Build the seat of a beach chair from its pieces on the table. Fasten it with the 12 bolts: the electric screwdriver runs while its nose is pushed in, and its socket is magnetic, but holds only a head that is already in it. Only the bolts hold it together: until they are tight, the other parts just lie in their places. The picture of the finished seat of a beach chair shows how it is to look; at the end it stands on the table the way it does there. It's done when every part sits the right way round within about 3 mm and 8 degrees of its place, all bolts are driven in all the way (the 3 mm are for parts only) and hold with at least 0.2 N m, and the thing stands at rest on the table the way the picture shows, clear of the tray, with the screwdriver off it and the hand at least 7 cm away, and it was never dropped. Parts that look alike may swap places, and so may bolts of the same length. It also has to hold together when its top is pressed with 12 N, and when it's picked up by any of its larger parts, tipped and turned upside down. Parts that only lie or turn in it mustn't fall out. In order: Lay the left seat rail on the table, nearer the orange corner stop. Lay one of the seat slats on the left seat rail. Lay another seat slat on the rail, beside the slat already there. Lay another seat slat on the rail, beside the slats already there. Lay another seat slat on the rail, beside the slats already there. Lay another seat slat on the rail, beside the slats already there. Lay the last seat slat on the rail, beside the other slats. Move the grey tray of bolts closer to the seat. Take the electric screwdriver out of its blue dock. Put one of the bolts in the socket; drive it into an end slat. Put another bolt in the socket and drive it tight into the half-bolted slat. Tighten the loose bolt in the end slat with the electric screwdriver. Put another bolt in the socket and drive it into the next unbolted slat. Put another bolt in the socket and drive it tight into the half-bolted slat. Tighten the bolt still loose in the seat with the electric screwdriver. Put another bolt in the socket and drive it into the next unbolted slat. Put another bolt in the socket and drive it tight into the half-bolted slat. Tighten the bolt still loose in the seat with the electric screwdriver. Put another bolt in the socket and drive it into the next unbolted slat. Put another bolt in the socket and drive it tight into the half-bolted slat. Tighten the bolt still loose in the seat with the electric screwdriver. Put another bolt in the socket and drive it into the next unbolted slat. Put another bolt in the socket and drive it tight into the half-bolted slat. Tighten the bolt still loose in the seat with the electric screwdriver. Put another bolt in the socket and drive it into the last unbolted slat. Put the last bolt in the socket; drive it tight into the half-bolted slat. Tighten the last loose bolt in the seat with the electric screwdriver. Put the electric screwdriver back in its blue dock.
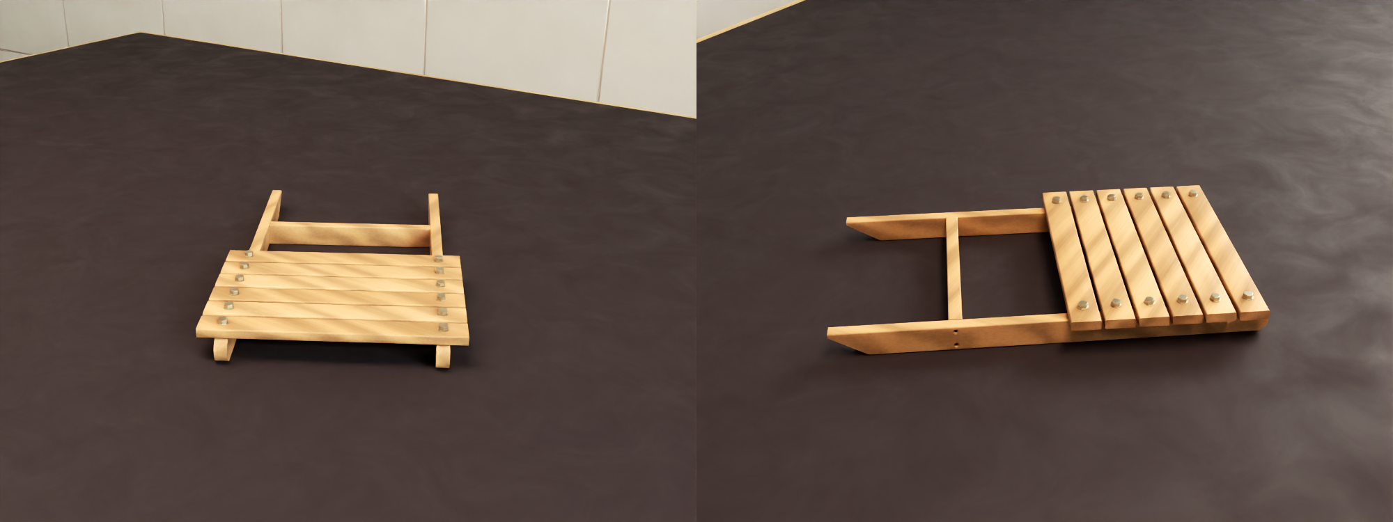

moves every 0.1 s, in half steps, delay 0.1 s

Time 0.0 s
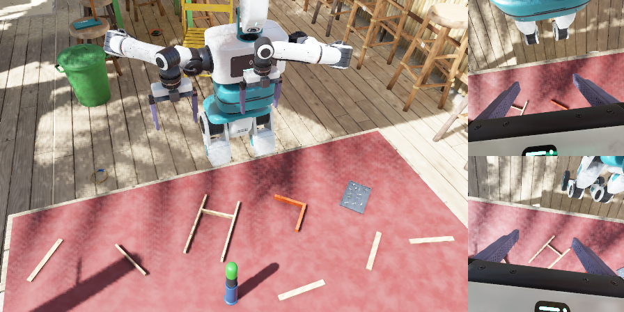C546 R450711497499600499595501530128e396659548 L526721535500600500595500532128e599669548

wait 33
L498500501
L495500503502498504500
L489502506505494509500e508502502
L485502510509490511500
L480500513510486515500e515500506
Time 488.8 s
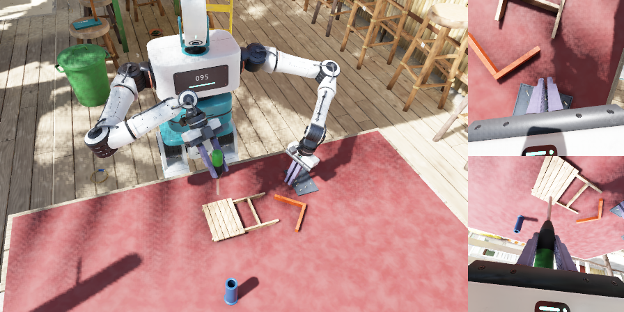C546 R491724450539578450579500561035e397694457 L562786495478597492431490572008e598700570

L570506562512478475500
L558506551509482479500
L540506535506488485500
L521504518502494492500
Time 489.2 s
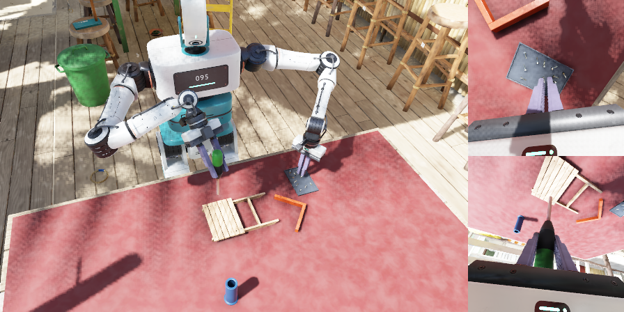C546 R491724450539578450579500561035e397694457 L577787508496600499419498558008e598696578

hold
hold
L500500500
hold
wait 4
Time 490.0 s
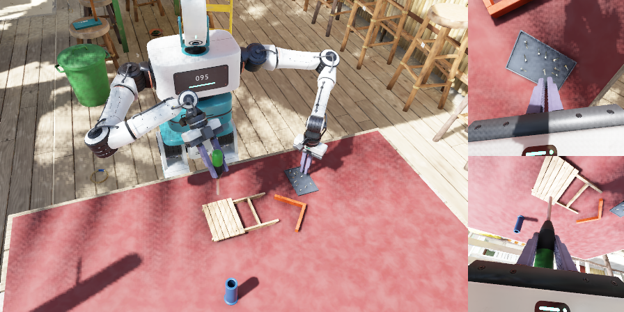C546 R491724450539578450579500561035e397694457 L580788511500600500417500556008e598695580

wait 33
L498502496500502500500
L496504493502504499500
L495508491502504499500
L492510490500506500500
L494512494
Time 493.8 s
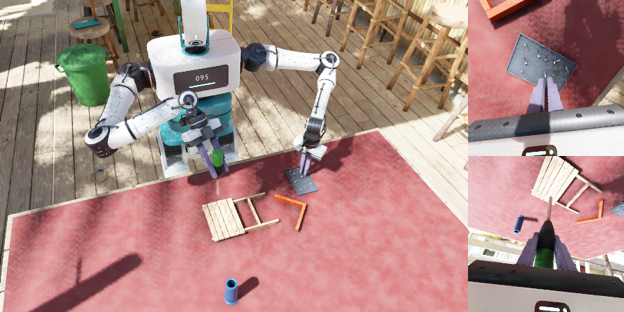C546 R491724450539578450579500561035e397694457 L579789509500600500419500558008e598696578

L498512496
L500512500
L500510500
L500506500
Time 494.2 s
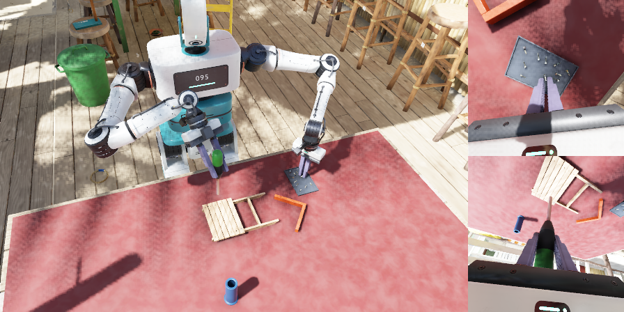C546 R491724450539578450579500561035e397694457 L578791508500600500420500560008e598698576

L500504500500500500492
hold
hold
hold
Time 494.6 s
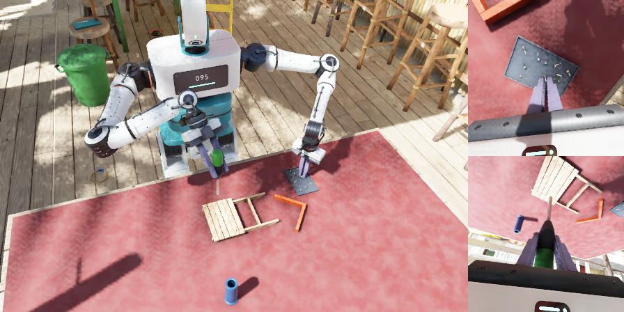C546 R491724450539578450579500561035e397694457 L578792508500600500420500560002e598698576

hold
L500496500
L500486500
L493472495497502504500
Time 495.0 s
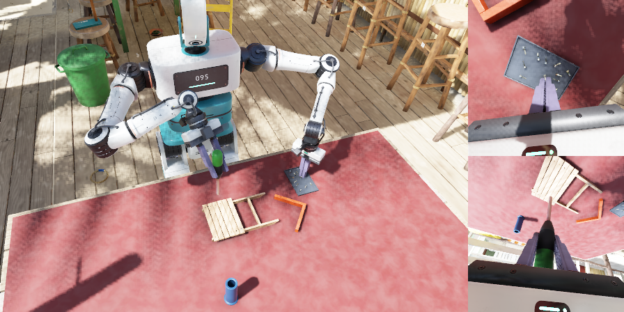C546 R491724450539578450579500561035e397694457 L578792508500600500420500560002e598698576

L480462488494504510500
L459466475488506520500
R501498502 L434474459481508531500
R512500505 L419480449475510537500
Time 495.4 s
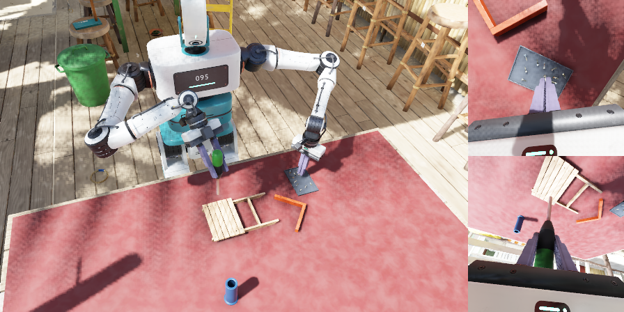C546 R491724450539578450579500561035e397694457 L573785505492600495422497562002e598696578

R528502510 L414482443471510539500
R544504514 L414484443469510540500
R558504518 L414482443469512540500
R563506520497500499500 L414480443467510539500
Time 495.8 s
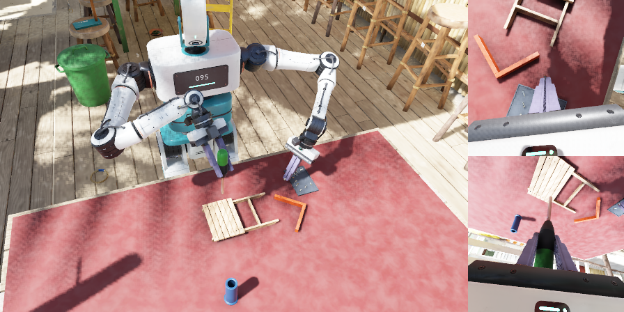C546 R497725452539578450579500561035e404694456 L555781493464591477429489569002e598697578

R562508518 L414480443467508539500
R551506518 L415480444467508539500e495534478
R536502512e536494503 L415480446466508537500
R520500507 L417478445463506536500
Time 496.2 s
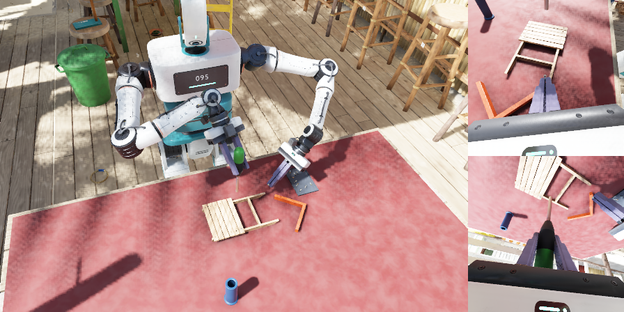C546 R510727456538577449579501561035e418694457 L537777480438568461438488577002e597703574

L418478447464506538500
L419476449465504535500
L420476450466504533500e446606484
L436480458470502528500e439602493
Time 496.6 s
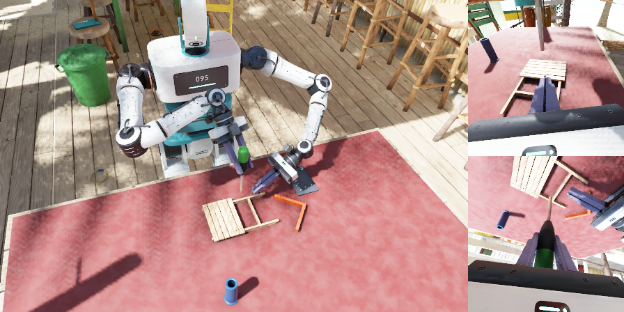C546 R512727457539577449579500561035e420694457 L519772468422536450444494583002e591720569

R500498500 L457484471479500521500e444578499
L476490486488500511500
hold
hold
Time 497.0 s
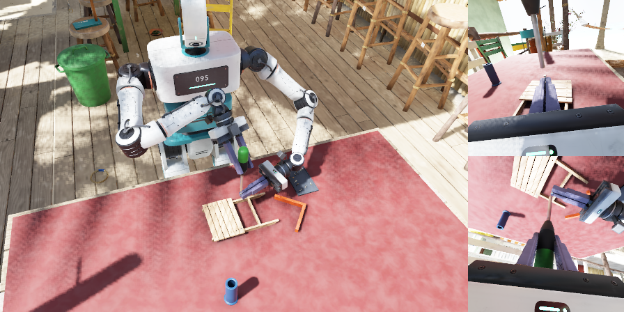C546 R512727457539577449579500561035e420694457 L509769461417515446445500584002e580737567

hold
hold
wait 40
R498500501
R498506501
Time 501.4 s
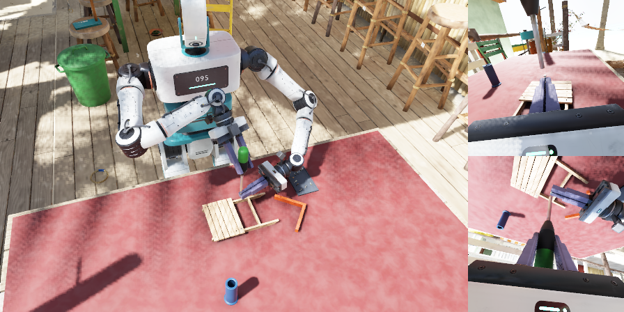C546 R512727457539577449579500561035e420694457 L509769461417515446446500584002e580737567

R499512503
R499514503
R499512503
R499510503 L500498500
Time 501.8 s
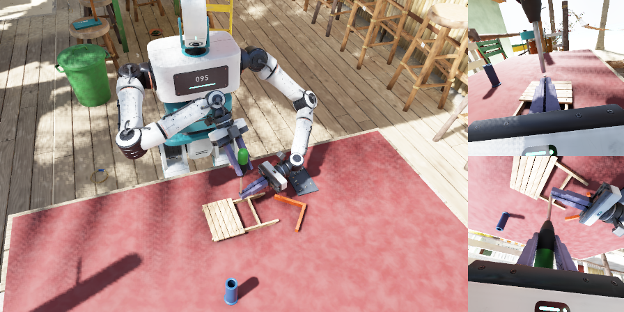C546 R512730457539577449579500561035e420695457 L509769461417515446446500584002e580737567

R499506503
R498504501
R500502500
R501502502500498500500
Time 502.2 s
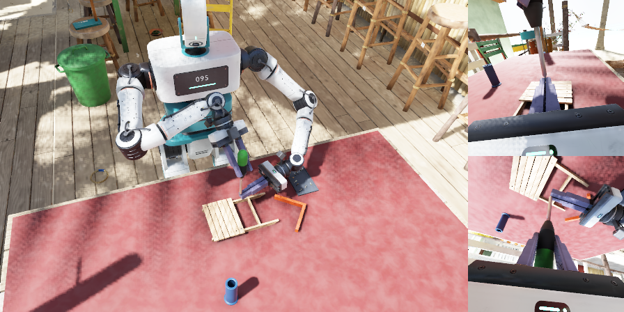C546 R512732457539577449579500561035e420696457 L509769461417515446446500584002e580737567

R502500504500488500500 L500498500500506500500
R502500504500478500500 L500498500500514500500
R502500504503472501500 L498498501500520500500
R503500505503468501500 L498498501500522500500
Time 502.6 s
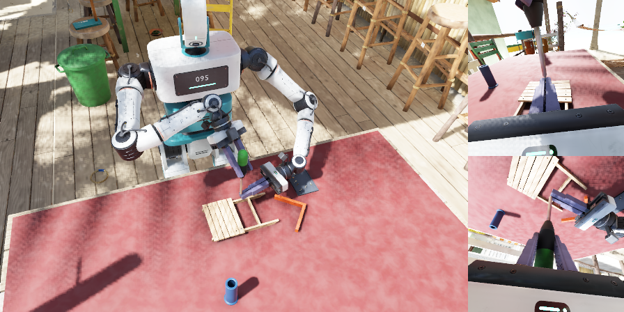C546 R513732458545577454572500570035e416697457 L509769461413515452452500588001e580737565

R503500505500466500500 L500498500498524501500
R503500505500468500500 L499498498498524501500
R502500504501468502500e466496500 L499498498500524500500
R503500505501468502500 L500498500500524500500
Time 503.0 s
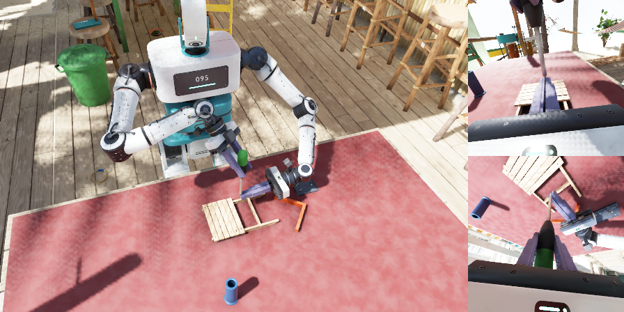C546 R513732459555577466552500585035e408698457 L509769461406515469469500595001e578737555

R501500506502468499500 L500500500500524500500
R501500506502468499500 L500500500500524500500
R501500506501468502500 L500498500500524500500
R501500506501468502500 L500498500500524500500
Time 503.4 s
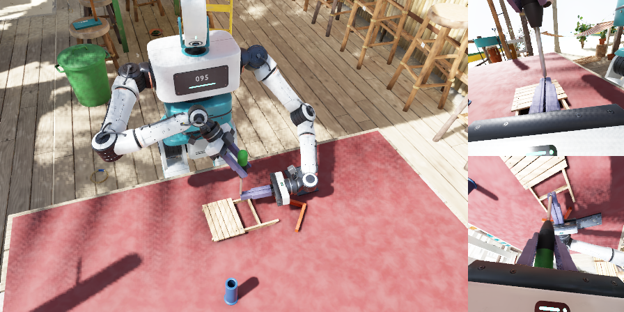C546 R514732461561577481530500596035e401698457 L509769461402515488488500599002e574735542

R500500504502474499500 L500500500500520500500
R499500503502484499500 L500502500502516499500
L500500500500512500500
hold
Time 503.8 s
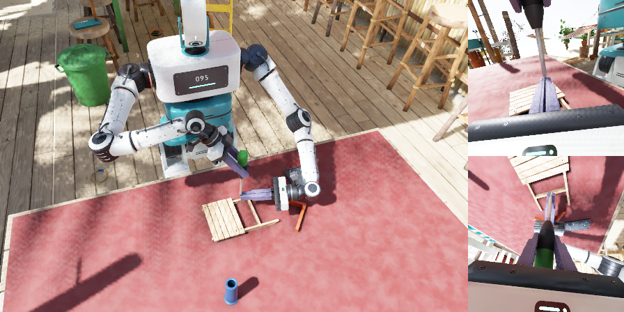C546 R514732461563577491513500599035e398699457 L509769461401514502502499600002e568733531

hold
R499498503
hold
hold
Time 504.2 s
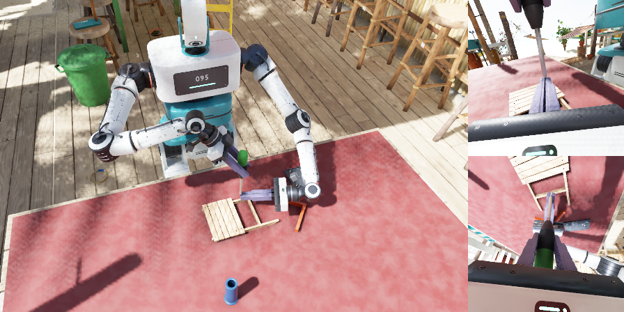C546 R514732461563577491514500599035e398699457 L509769461401514504504500600002e567732529

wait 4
R500498500501504502500 L500500500500496500500
R500498500501512502500 L500500500500490500500
R499498498500520500500 L502500499500482500500
R498496496500526500500 L502500499500476500500
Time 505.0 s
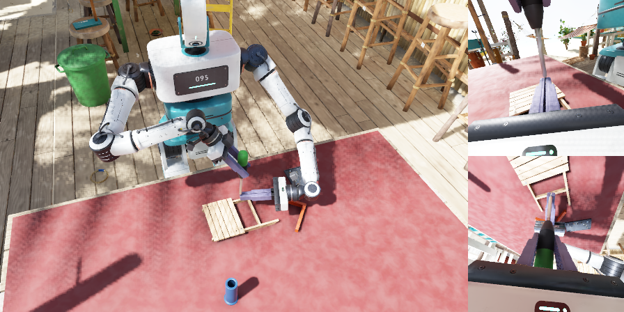C546 R514732461562577488518500598035e399699457 L509769461401514500500500600002e568733531

R498496496502530499500 L500498500500474500500
R498498496500532500500e520490496 L500500500500474500500
R497498495500532500500 L500500500500476500500
R497498495500532500500 L502498499500476500500e522502552
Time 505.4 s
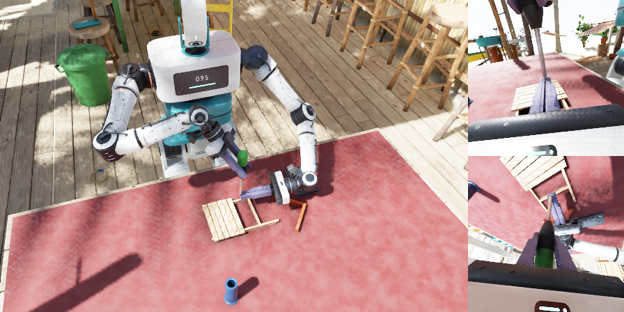C546 R513732460559577475539500592035e402698457 L509769461403515482481500598001e575736545

R497498495500532500500 L502498499501474502500
R496498497500532500500 L500500500501474502500
R496498497500532500500 L500500500498474501500
R496498497500532500500 L500500500498476501500
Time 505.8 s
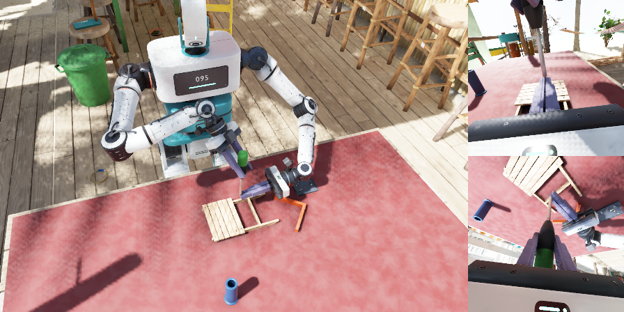C546 R513732459551577462560500580035e410697456 L509769461408515463463499593001e579737557

R496498497500530500500 L500500500500478500500
R496500497500526500500 L500500500500482500500
R496498497502520499500 L500500500500488500500
R497498499
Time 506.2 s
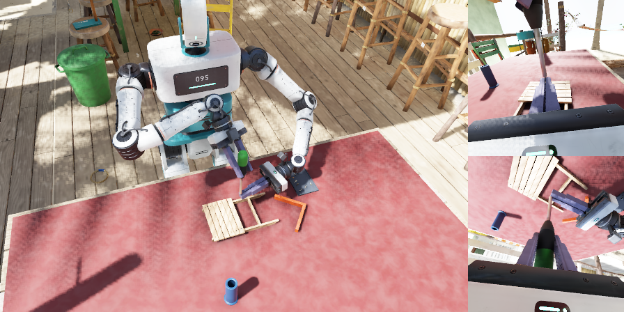C546 R512732458541577451577500564035e418696457 L509769461416515448447500585001e580737567

R498498501500502500500
hold
hold
hold
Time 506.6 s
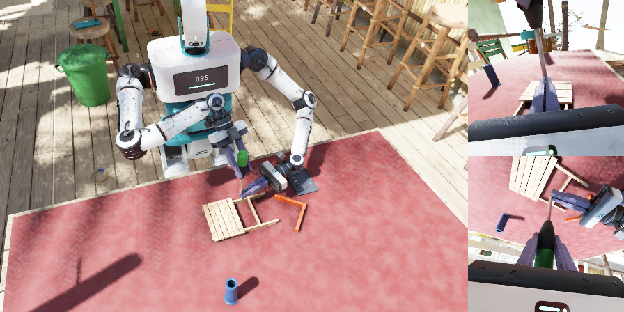C546 R512732457539577449579500561035e420696457 L509769461417515446446500584002e580737568

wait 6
L500500500500500500514
L500500500500498500512
hold
hold
hold
R495498496
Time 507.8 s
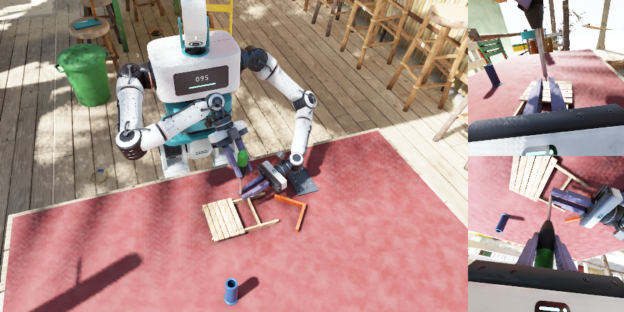C546 R512732458539577450579500561035e420696457 L509769461417515446445500584016e580737568

R489498492
R483500494501494502500
R480502497501484502500
R487504505503472501500e448498497 L500502500500502500500
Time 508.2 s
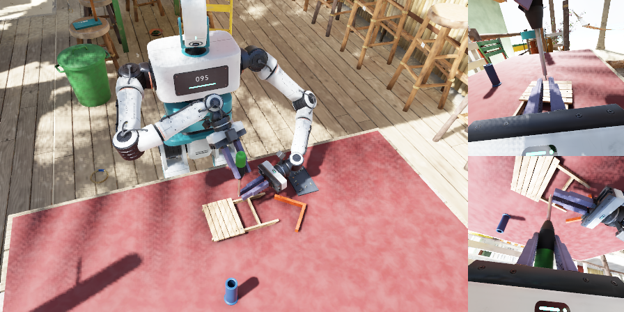C546 R510732456539577450578500562035e416696457 L509769461417515446445500584014e580737568

R493506513504464503500 L504504498503502496497
R500506521502458504500 L512510498506504485507
R502506524500454500500 L523518496511508471490
R503510526501456497500 L538530495519516455500
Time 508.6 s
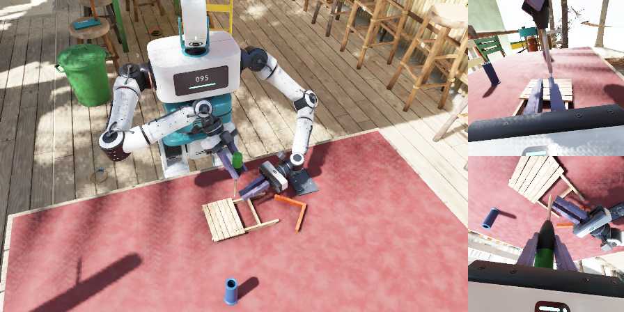C546 R508734459549579464559500581035e406697456 L510770461417520448447500585014e581735567

R502516529500460496500 L550536495525522445489
R501530531498472496500 L552540494526522447500e521434427
R499544535499484498500 L545542494522522453500
R499548530499492498500 L524540494517516468500
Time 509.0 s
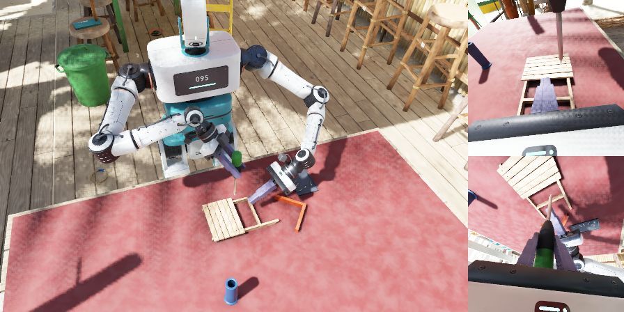C546 R509738465559578479534500594035e397701458 L519777460425556466460502592000e588721554

R497544520 L504540495510510481500
R497530511 L495536498504504491500
R498516505 L494526497
R501506502 L496520500
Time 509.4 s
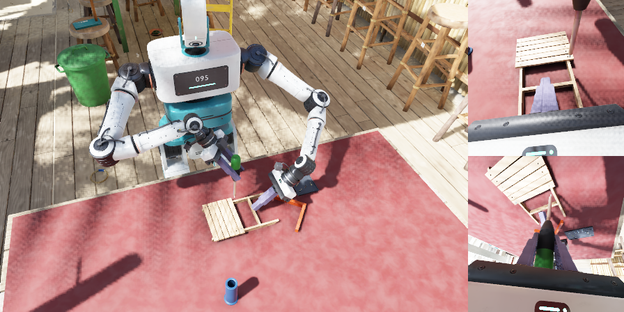C546 R508748470561577481530500595035e396707460 L522786459433570477468500595000e586720545

L499516503
L501520506502500499500
L504522507
hold
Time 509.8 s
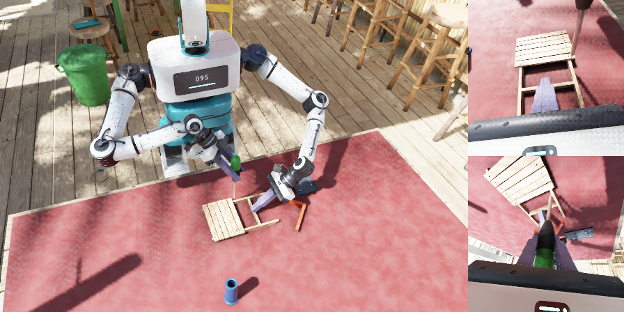C546 R508749470561577481530500595035e396708460 L521787458432570477468501595000e585721544

L502522508
hold
hold
hold
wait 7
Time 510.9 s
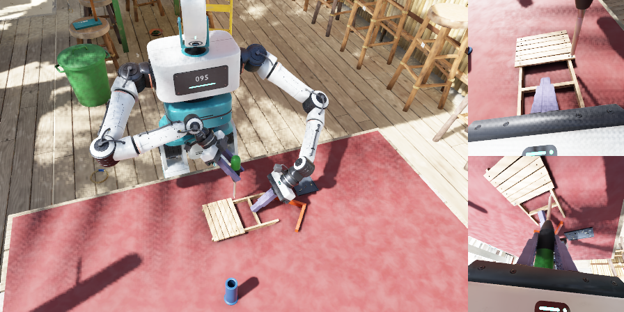C546 R508749470561577481530500595035e396708460 L521787458432569476468501595000e585721544

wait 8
R499502498
R499506498
R499510498
R499514498
R499516498
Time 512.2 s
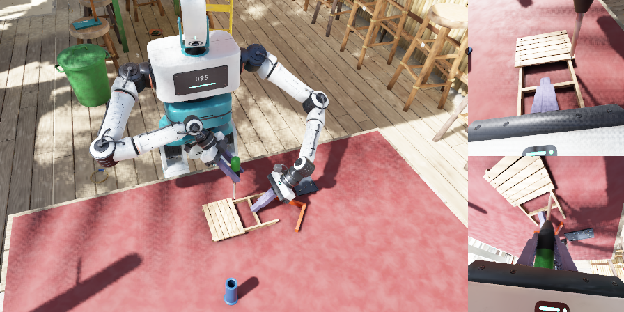C546 R508750470561577481530500595035e395709460 L521787458432569476468501595000e585721545

R499514498
R502510499
R502506499
hold
